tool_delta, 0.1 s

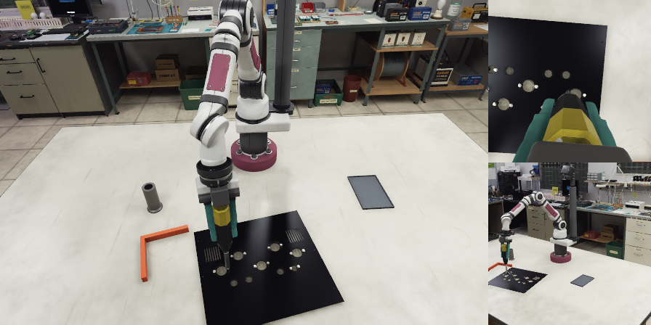R -62 515 408, 4 98 -19, -98 0 -22, 33. Camera 675, -2 62 78, 100 3 0

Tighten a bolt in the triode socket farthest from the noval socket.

R494498505500500500467
